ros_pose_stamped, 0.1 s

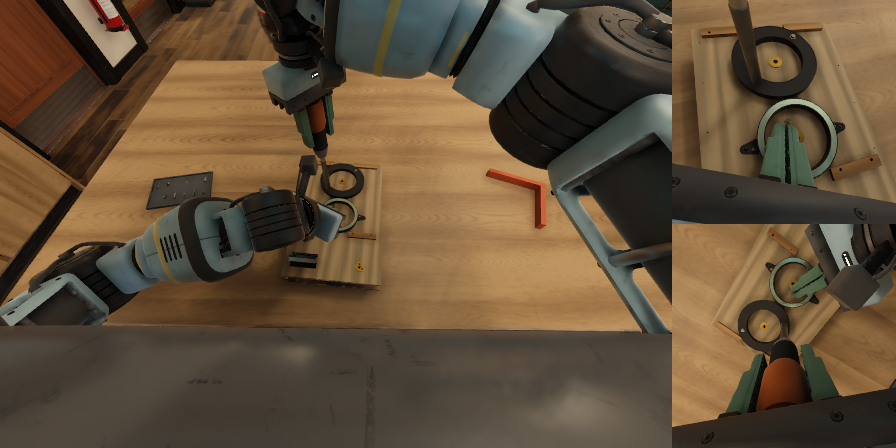R 555 36 194, -2 -11 -99, -68 73 -7, 36. L 484 16 49, 58 -33 -75, -50 -87 0, 2. Base. Camera 200 0 471, 52 1 -86, 1 -100 0
right_pose: {position: {x: 0.5551, y: 0.0364, z: 0.1938}, orientation: {x: 0.365, y: -0.930, z: 0.047, w: 0.027}}
right_gripper: {position: 0.0365}
left_pose: {position: {x: 0.4842, y: 0.0160, z: 0.0488}, orientation: {x: 0.903, y: -0.239, z: 0.344, w: 0.093}}
left_gripper: {position: 0.0018}
base: {forward: 0.0000, left: 0.0000, turn_left: 0.000}

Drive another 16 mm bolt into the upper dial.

right_pose: {position: {x: 0.5568, y: 0.0376, z: 0.1916}, orientation: {x: 0.364, y: -0.930, z: 0.042, w: 0.025}}
right_gripper: {position: 0.0003}
left_pose: {position: {x: 0.4849, y: 0.0189, z: 0.0334}, orientation: {x: 0.910, y: -0.238, z: 0.329, w: 0.085}}
left_gripper: {position: 0.0000}
